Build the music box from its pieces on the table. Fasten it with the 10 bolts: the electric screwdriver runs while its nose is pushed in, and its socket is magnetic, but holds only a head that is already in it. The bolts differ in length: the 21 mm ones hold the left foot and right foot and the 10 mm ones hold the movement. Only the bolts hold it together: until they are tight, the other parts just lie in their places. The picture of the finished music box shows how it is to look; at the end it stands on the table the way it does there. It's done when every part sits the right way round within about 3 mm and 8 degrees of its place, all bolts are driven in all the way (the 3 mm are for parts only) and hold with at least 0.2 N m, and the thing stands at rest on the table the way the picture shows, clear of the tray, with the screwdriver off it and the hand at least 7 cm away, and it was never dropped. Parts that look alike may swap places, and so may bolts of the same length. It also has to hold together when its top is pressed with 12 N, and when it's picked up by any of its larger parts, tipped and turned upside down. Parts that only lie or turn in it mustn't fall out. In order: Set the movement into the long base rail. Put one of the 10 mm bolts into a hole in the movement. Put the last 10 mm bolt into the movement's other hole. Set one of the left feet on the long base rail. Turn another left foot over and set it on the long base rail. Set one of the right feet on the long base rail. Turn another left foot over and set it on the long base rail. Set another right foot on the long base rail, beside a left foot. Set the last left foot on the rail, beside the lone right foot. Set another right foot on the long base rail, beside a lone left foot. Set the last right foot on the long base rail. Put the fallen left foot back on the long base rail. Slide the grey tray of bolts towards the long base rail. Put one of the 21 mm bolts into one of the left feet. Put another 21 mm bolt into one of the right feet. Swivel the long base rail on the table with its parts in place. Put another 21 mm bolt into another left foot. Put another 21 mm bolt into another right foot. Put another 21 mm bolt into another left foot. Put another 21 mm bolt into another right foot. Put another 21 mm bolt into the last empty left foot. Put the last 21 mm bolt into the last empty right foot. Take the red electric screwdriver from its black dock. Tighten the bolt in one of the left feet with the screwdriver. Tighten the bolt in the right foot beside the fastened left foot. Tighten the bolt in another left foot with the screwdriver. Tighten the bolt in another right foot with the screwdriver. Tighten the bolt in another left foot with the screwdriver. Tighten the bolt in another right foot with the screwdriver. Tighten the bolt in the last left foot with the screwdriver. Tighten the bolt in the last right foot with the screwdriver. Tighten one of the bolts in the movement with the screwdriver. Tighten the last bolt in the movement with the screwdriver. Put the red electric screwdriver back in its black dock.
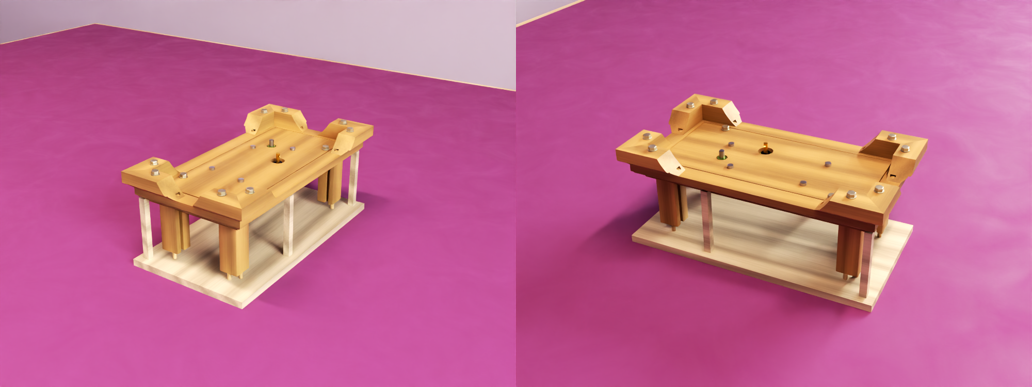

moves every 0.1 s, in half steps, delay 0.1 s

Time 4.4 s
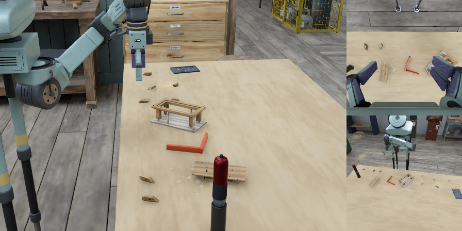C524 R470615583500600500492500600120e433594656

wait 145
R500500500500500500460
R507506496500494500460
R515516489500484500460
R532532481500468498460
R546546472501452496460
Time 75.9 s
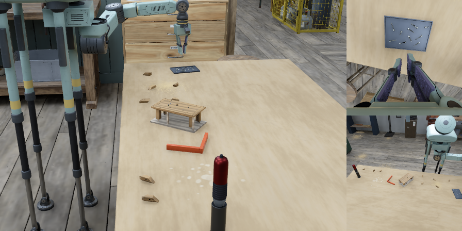C524 R513668837500600500409500459013e423615835

R507514479500426500500
R507514479500424500500
R507512479500424500500
R507510479500424500500
R506510477500424500500
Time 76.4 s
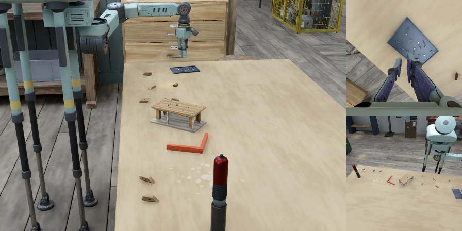C524 R515671832500600500455500411013e425613834

R505510479500426500500
R507510479500424500500
R507510479500424500500
R508512477500424500500
R508512477498422500500
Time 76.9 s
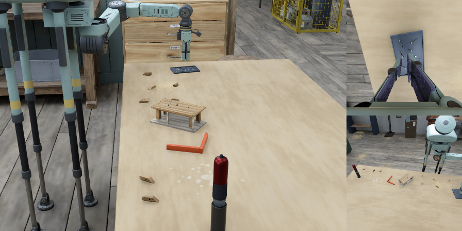C524 R517674826500600500521501402013e427611833

R509510480498424500500
R509508482500426500500
R507508481500424500500
R505510481500424500500
R507512481500424500500
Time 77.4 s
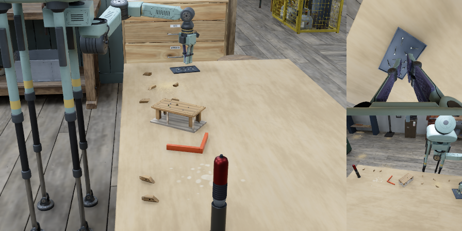C524 R519676821500600500579500438013e430609832

R507512481500430500500e511496497
R506508485500448500500
R504506491500466500500
R501502496500484500500
hold
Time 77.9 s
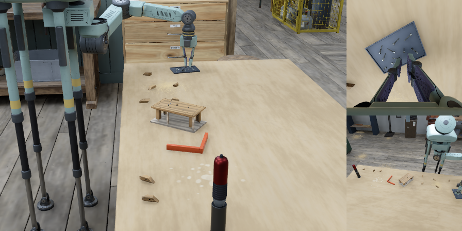C524 R520679817500600500598500481013e432608831

hold
hold
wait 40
R502500500500500500497
R501504504500500500507
R501510511
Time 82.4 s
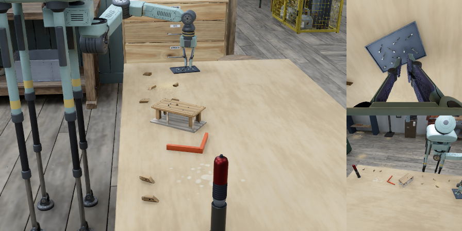C524 R520679817500600500598500481010e431608831

R503516519
R506522526
R504524526
R501524519
R501520511
